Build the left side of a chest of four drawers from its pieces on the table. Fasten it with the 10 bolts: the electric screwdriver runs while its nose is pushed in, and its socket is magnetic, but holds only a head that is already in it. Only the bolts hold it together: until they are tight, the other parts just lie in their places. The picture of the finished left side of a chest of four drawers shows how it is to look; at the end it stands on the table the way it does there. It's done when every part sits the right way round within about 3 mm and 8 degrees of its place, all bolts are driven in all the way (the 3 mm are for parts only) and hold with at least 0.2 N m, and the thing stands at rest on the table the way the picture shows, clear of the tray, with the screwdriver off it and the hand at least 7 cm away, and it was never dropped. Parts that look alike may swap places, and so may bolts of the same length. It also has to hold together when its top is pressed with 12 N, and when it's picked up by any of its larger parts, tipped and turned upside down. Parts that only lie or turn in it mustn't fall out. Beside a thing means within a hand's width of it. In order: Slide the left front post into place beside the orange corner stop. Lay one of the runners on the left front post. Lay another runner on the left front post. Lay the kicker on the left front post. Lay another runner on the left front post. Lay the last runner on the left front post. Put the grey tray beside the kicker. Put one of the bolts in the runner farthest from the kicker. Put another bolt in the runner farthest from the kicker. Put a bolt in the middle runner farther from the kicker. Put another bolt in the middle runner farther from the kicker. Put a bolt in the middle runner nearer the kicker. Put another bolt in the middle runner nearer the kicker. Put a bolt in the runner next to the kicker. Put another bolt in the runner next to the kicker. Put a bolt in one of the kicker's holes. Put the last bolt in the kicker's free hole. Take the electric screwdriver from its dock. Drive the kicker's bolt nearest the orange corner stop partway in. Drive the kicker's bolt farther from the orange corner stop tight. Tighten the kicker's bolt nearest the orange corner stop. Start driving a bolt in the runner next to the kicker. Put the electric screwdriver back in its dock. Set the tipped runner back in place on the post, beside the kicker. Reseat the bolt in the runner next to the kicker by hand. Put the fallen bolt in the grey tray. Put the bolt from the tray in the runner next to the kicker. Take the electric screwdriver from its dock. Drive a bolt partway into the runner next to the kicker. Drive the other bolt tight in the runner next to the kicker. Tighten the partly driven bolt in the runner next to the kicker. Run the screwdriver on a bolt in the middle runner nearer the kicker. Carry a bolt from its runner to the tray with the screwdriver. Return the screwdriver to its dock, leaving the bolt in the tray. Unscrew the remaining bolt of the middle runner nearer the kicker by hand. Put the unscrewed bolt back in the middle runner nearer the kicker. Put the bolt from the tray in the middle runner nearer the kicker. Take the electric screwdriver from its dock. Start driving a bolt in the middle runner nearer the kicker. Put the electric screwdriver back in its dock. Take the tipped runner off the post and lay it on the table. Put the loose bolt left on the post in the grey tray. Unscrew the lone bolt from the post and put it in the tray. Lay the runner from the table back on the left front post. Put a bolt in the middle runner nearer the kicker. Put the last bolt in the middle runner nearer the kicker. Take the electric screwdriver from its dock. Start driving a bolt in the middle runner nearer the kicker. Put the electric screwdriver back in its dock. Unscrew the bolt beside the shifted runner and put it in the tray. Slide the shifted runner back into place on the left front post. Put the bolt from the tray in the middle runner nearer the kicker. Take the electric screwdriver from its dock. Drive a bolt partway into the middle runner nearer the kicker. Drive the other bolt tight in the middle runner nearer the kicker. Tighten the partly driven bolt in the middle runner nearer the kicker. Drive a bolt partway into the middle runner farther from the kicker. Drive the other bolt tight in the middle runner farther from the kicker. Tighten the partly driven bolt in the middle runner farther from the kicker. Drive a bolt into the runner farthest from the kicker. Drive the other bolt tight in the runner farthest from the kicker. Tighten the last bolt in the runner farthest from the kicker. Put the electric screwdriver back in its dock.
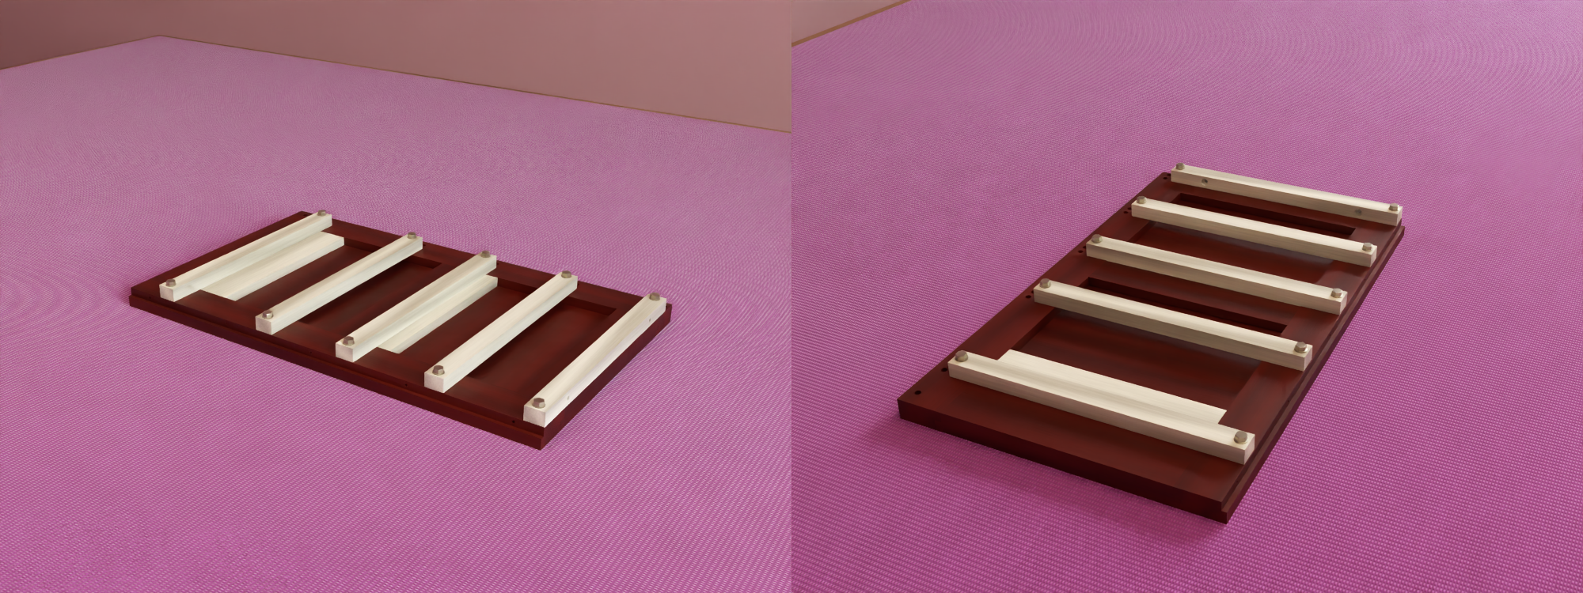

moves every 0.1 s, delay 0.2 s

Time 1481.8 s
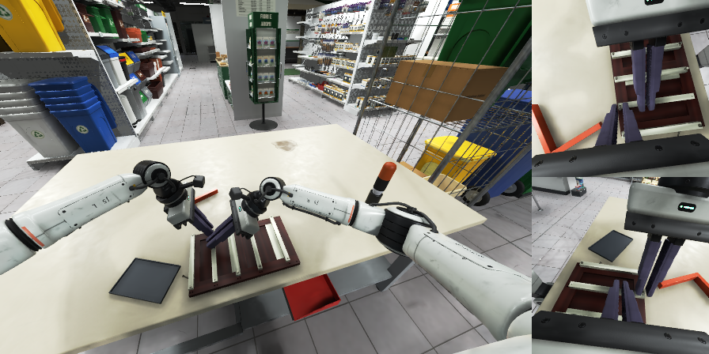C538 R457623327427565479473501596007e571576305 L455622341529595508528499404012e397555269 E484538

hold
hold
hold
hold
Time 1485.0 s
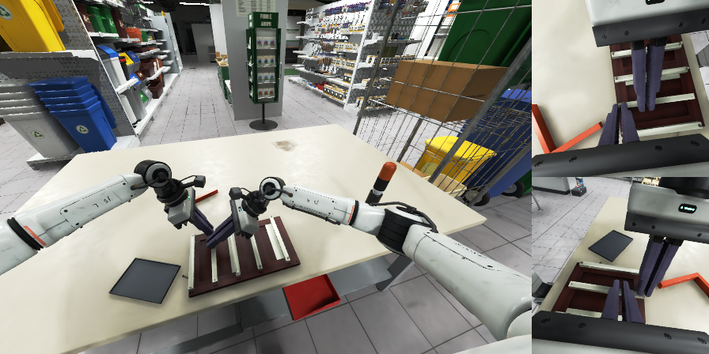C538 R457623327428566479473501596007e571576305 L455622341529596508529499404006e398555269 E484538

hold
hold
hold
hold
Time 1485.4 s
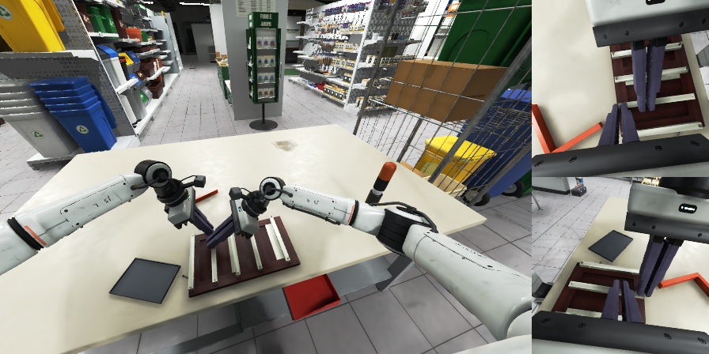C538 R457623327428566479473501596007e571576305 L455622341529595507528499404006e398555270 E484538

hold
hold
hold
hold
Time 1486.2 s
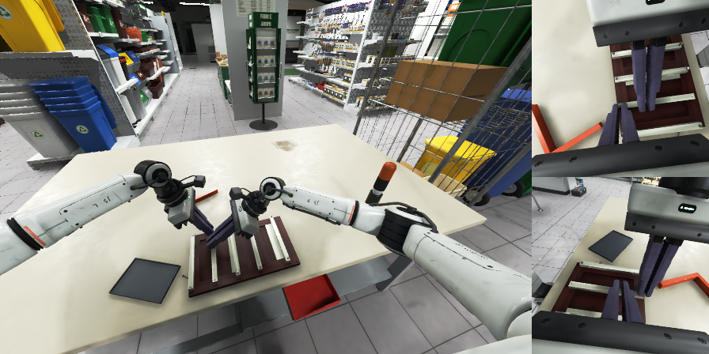C538 R457623327427565479473501596007e571576305 L455622341529595508529499404006e398555269 E484538

hold
hold
hold
hold
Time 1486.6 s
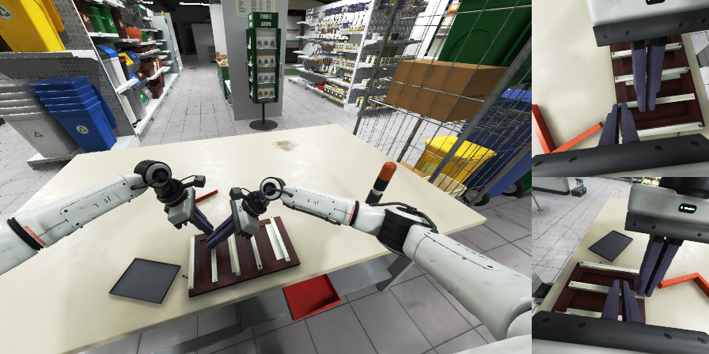C538 R457623327427565479473501596007e571576305 L455622342529595508529499404006e398555270 E484538

L500501500
hold
hold
hold
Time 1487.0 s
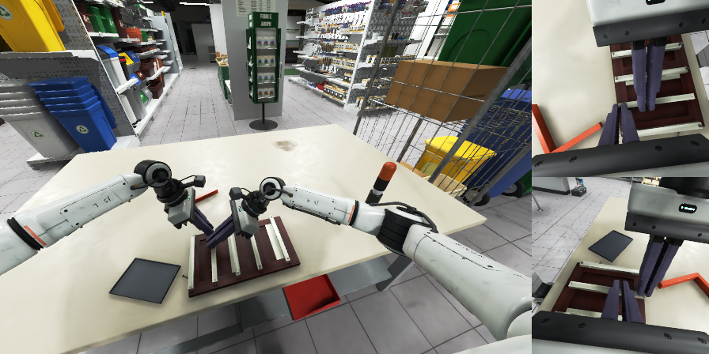C538 R457623327427565479473501596007e571576305 L455622341529595508528499404006e398555269 E484538

hold
hold
hold
hold
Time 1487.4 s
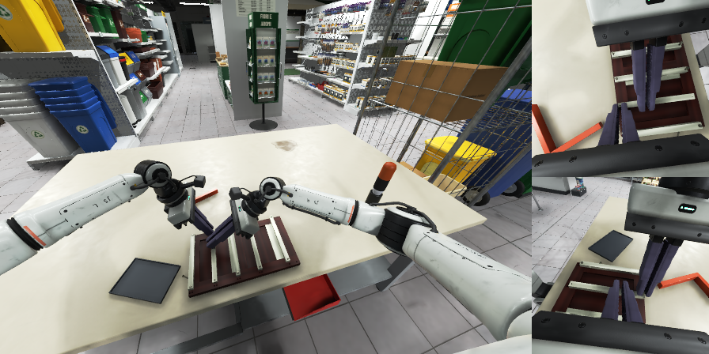C538 R457623327427565479473501596007e571576305 L455622341529595507528499404006e398555269 E484538

hold
hold
hold
hold
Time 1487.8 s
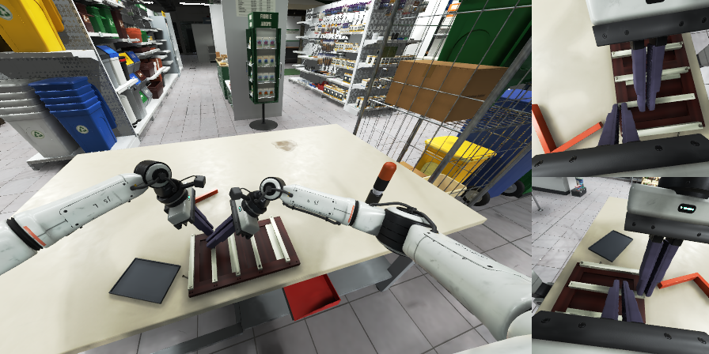C538 R457623327427565479473501596007e571576305 L455622341528596508529500404006e398555269 E484538

hold
hold
hold
hold
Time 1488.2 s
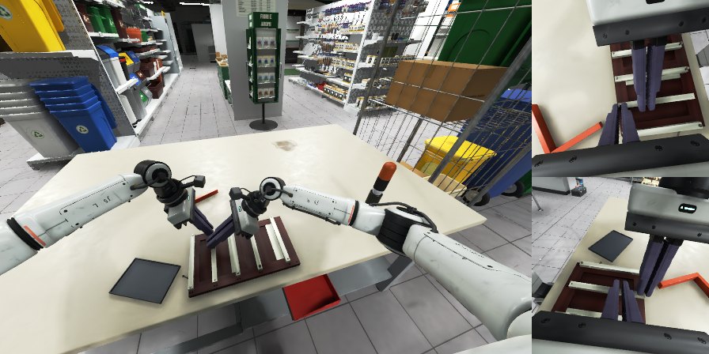C538 R457623327427565479473501596007e571576305 L455622341529595508528499404006e398555269 E484538

hold
hold
hold
hold
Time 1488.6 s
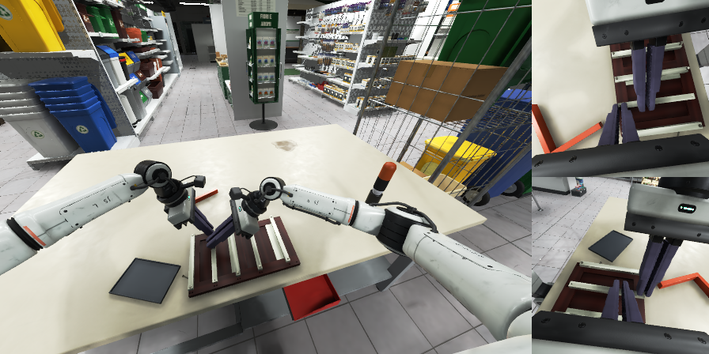C538 R457623327427565479473501596007e571576305 L455622341529596508529499404006e398555269 E484538

hold
hold
hold
hold
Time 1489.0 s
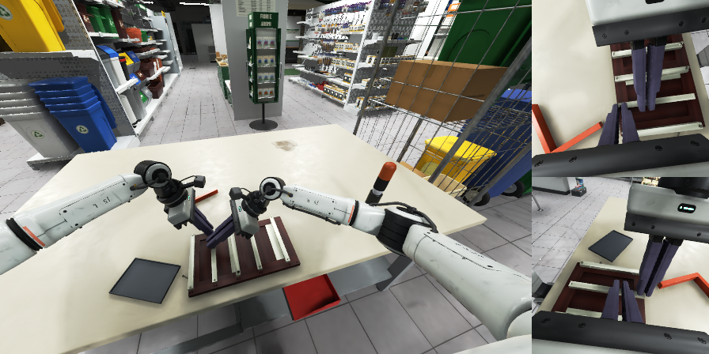C538 R457623327427565479473501596007e571576305 L455622341529595508529500404007e398555269 E484538

hold
hold
hold
hold
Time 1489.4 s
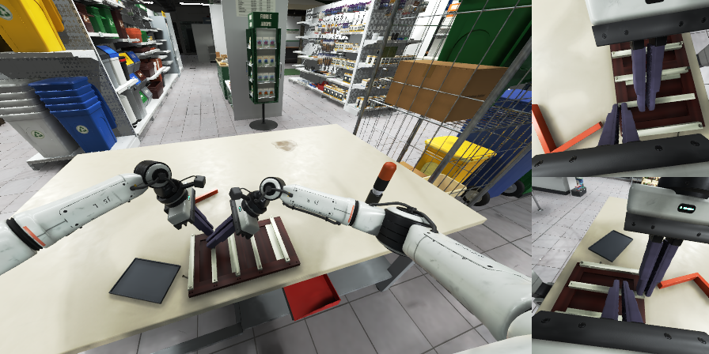C538 R457623327427565479473501596007e571576305 L455622341529595508529499404006e398555269 E484538

hold
hold
hold
hold
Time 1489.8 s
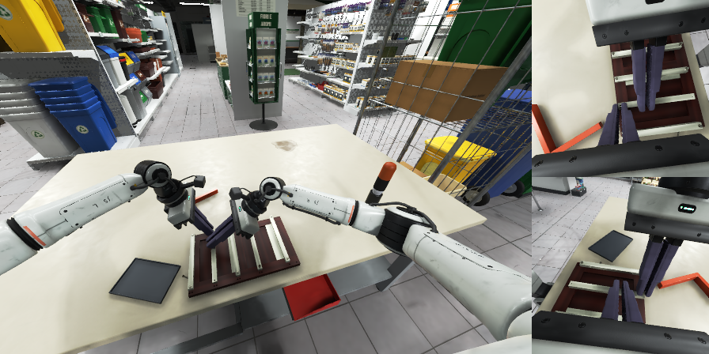C538 R457623327427565479473501596007e571576305 L455622341529595508529499404006e398555269 E484538

hold
hold
hold
hold
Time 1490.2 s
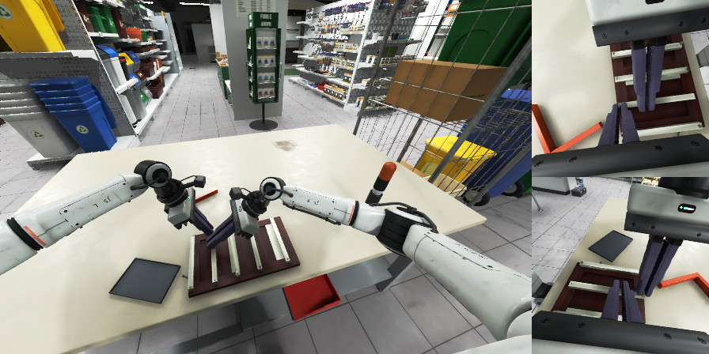C538 R457623327427565479473501596007e571576305 L455622341529595508528499404006e398555269 E484538

hold
hold
hold
hold
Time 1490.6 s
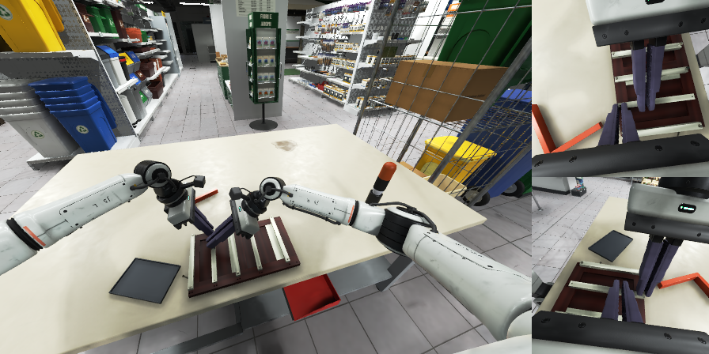C538 R457623327427565479473501596007e571576305 L455622341529595508529499404006e398555269 E484538

hold
hold
hold
hold
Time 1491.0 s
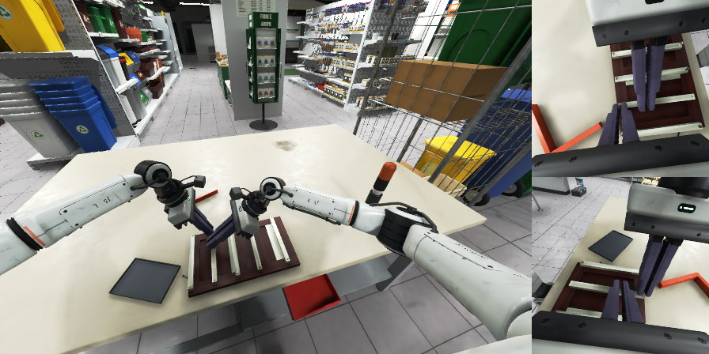C538 R457623327427565479473501596007e571576305 L455622342528596508529500404007e398555269 E484538

hold
hold
hold
hold
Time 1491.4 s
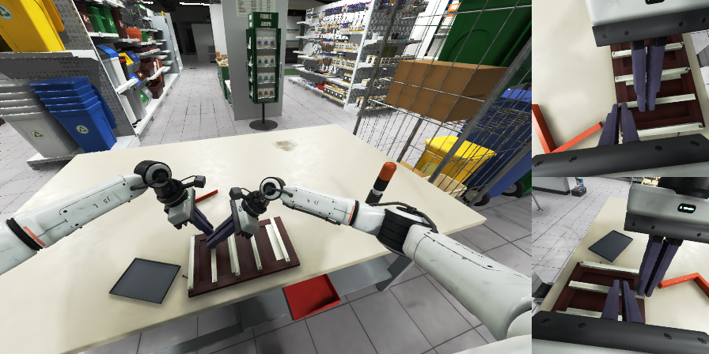C538 R457623327427565479473501596007e571576305 L455622341528596508528499404007e398555269 E484538

hold
hold
hold
hold
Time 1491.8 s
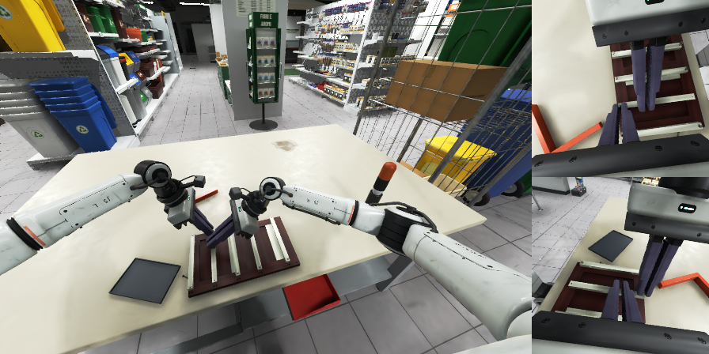C538 R457623327427565479473501596007e571576305 L455622341529595508528499404006e398555269 E484538

hold
hold
hold
hold
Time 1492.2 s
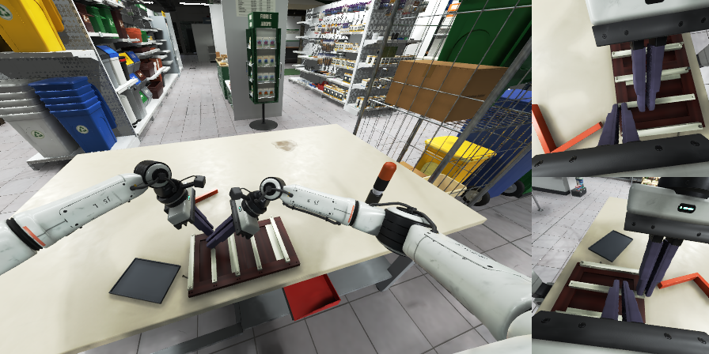C538 R457623327427565479473501596007e571576305 L455622341529595508529499404007e398555269 E484538

hold
hold
hold
hold
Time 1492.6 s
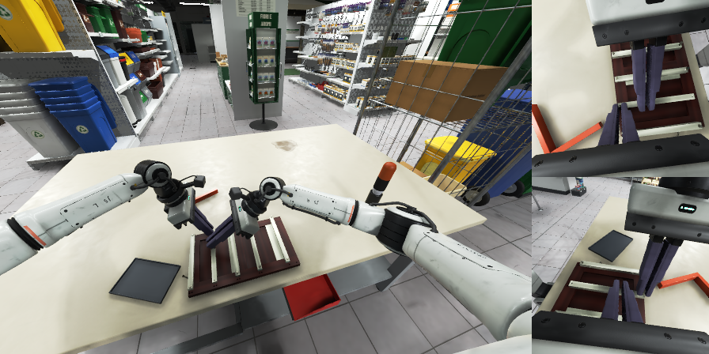C538 R457623327428566479473501596007e571576305 L455622341529595508528499404006e398555269 E484538

hold
hold
hold
hold
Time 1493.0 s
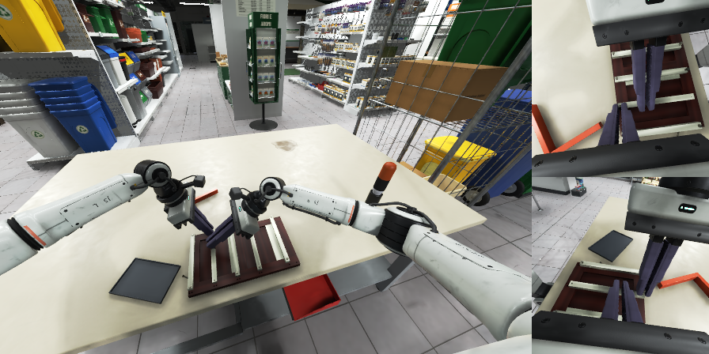C538 R457623327427565479473501596007e571576305 L455622341529595507528499404006e398555269 E484538

hold
hold
hold
hold
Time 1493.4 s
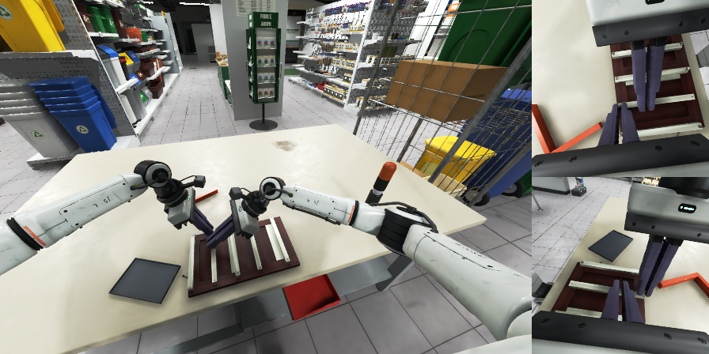C538 R457623327427565479473501596007e571576305 L455622341528596508529499404007e398555269 E484538

hold
hold
hold
L500500501501502500500
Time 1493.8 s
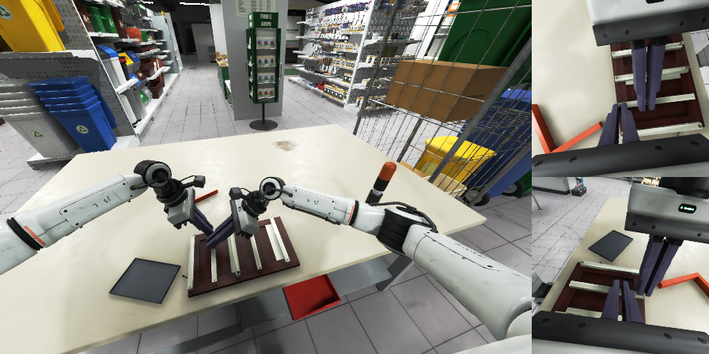C538 R457623327428566479473501596007e571576305 L454622341529595507528499404007e398555269 E484538

L500500500500508500500
L500499500499514500500
L501499501500517500500
L501499501501518500500
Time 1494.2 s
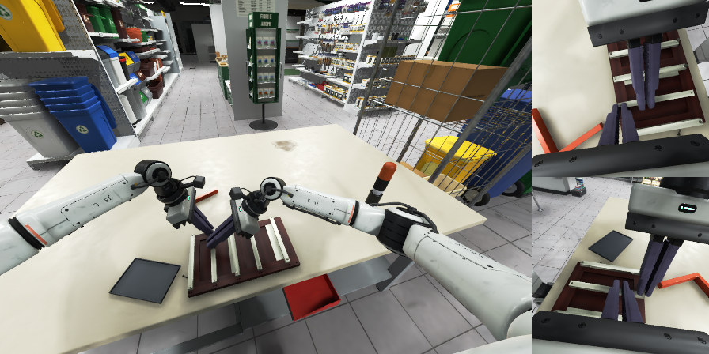C538 R457623327427565479473501596007e571576305 L455622341529595505521499402006e398555270 E484538

L500499500500517500500
L500499501500513500500
L500498500501501500500
L500498500500489500500
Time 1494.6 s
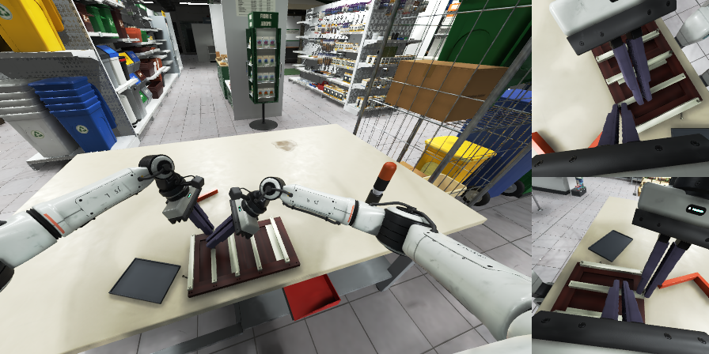C538 R457623327428566479473501596007e571576305 L455622341530595498495499400007e403554273 E484538

L500498501500483500500
L500497501500482499500
L500497500500482499500
L500498500500482500500
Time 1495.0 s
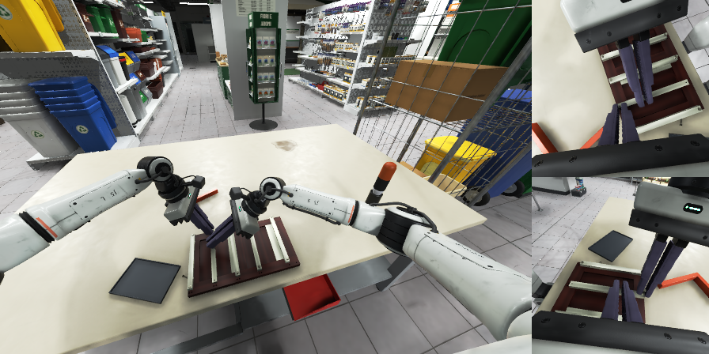C538 R457623327427565479473501596007e571576305 L455622341529596503511499401006e401554272 E484538

L499498500500482500500
L499499500499482500500
L499499499499482500500
L500500499499482500500
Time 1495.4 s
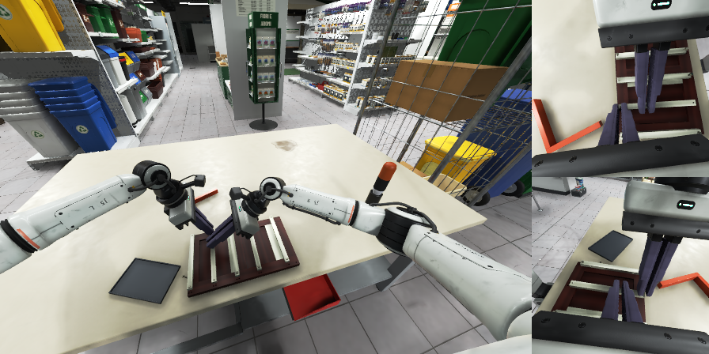C538 R457623327427565479473501596007e571576305 L455621342528595511538500407007e396555268 E484538

L500500499500485500500
L500500500500490500500
L500500500500502500500
L500500500500512500500
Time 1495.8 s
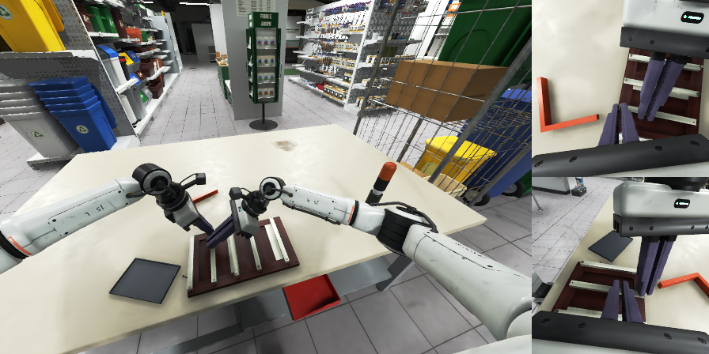C538 R457623327428566479473501596007e571576305 L454621342524595517559500420006e394554267 E484538

L500500500500517500500
L500499500500518500500
L500500500499519500500
L500500500500519500500
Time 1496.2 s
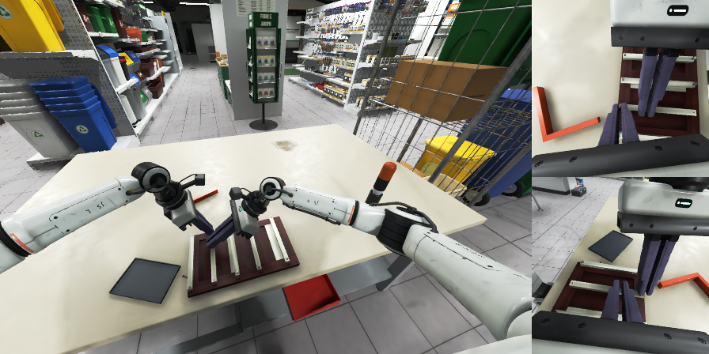C538 R457623327427565479473501596007e571576305 L454621342527595513545499410006e395554267 E484538

L500500500500518500500
L500500500500518501500
L500500501500519500500
L500500501501518500500
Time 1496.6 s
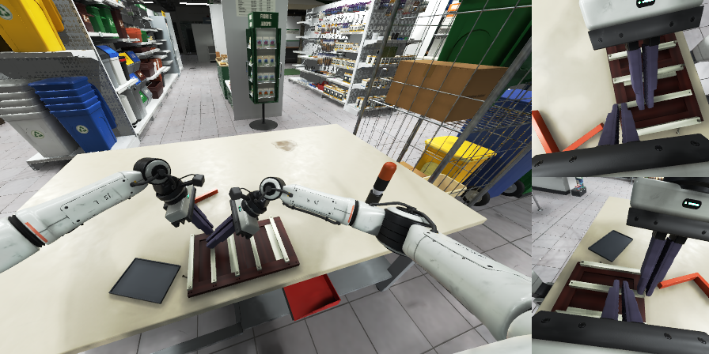C538 R457623327428566479473501596007e571576305 L455621341530595504518499402006e398554270 E484538

L500500500500515500500
L500500500500510500500
L501499501501498500500
L500500500501488500500
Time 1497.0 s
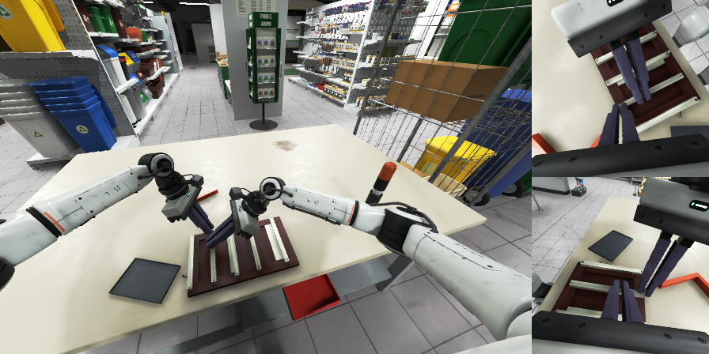C538 R457623327427565479473501596007e571576305 L455621341530595497494499400007e403554273 E484538

L500500500500484500500
L500500500499482500500
L500500500499482500500
L500500499500485499500
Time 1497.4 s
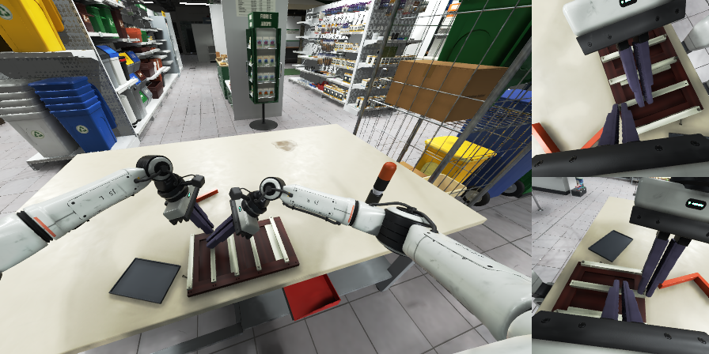C538 R457623327427565479473501596007e571576305 L455621342529596503510500401006e401554272 E484538

L500500500500492499500
hold
hold
L500500500500500500500
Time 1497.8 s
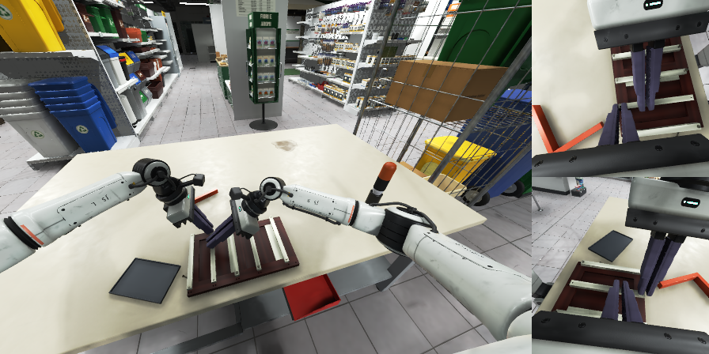C538 R457623327427565479473501596007e571576305 L455621342529595508528500404006e397554269 E484538

hold
hold
hold
hold
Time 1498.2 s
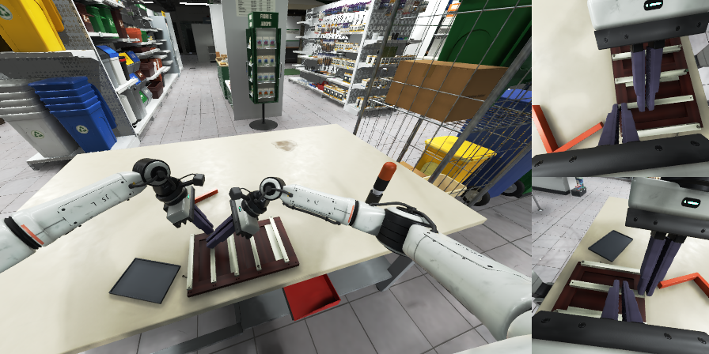C538 R457623327427565479473501596007e571576305 L455621342529595508528499404006e398554269 E484538

hold
hold
hold
hold
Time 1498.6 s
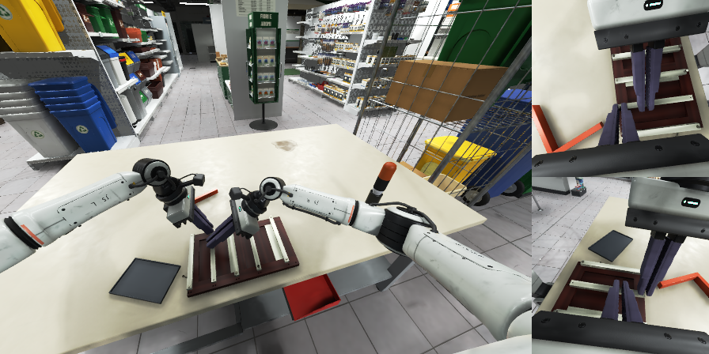C538 R457623327427565479473501596007e571576305 L455621342529595508528499404006e397554269 E484538

hold
L500500500
hold
hold
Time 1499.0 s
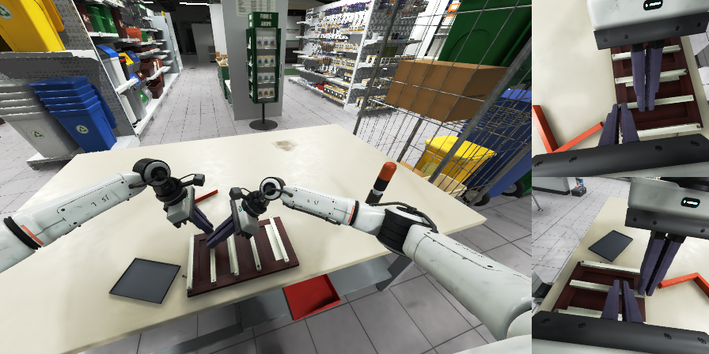C538 R457623327427565479473501596007e571576305 L455621341529595508528499404006e397554269 E484538

hold
hold
hold
hold
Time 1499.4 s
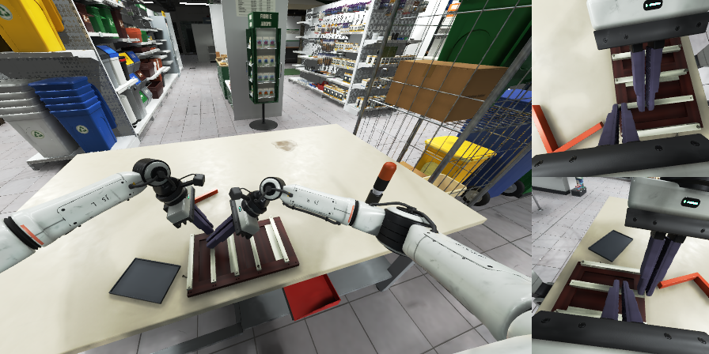C538 R457623327427565479473501596007e571576305 L455621342529595508528499404006e397554269 E484538

hold
hold
hold
hold
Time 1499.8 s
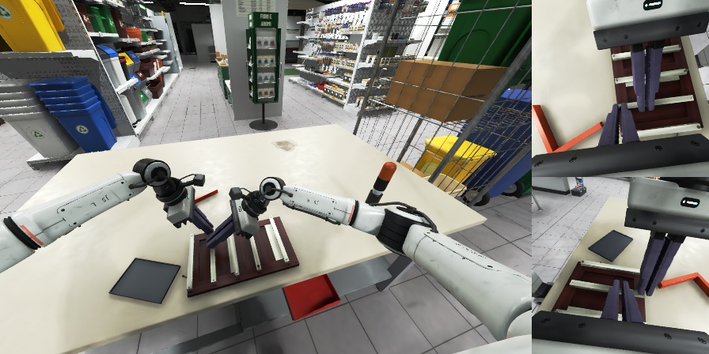C538 R457623327427565479473501596007e571576305 L455621342529595508528500404006e397554269 E484538

hold
hold
hold
hold
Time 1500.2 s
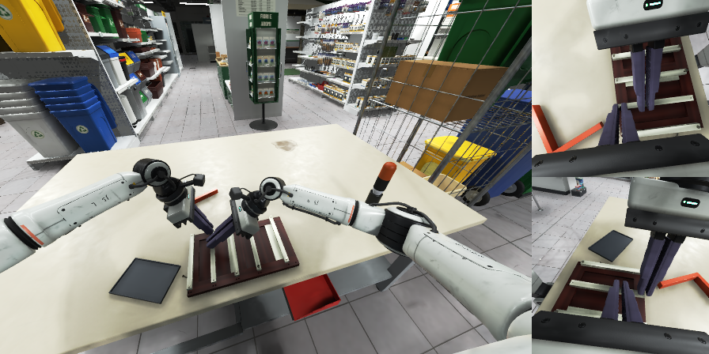C538 R457623327427565479473501596007e571576305 L455621341529595508528500404006e397554269 E484538

hold
hold
hold
hold
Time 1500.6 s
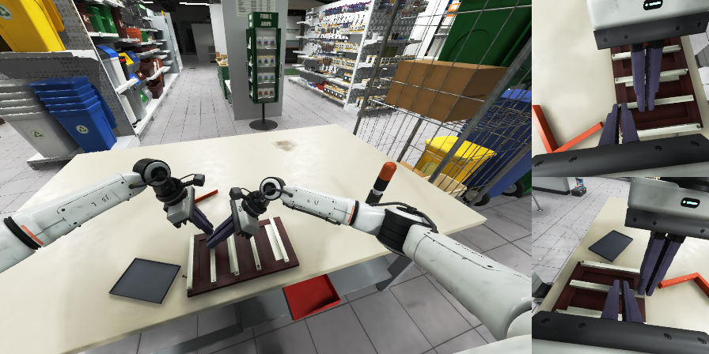C538 R457623327427565479473501596007e571576305 L455621341529595508528499404006e397554269 E484538

hold
hold
hold
hold
